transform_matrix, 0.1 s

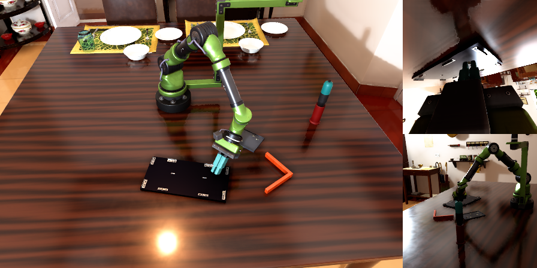R 462 152 31, 46 -45 -76, 70 71 0, 6. Camera 1111 41 865, -71 6 -70, 9 100 0
matrix: -0.544 0.703 0.458 0.462 0.537 0.711 -0.453 0.152 -0.644 -0.001 -0.765 0.031; gripper: 0.006

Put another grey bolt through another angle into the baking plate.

matrix: -0.544 0.703 0.458 0.462 0.537 0.711 -0.453 0.151 -0.645 0.000 -0.765 0.029; gripper: 0.005
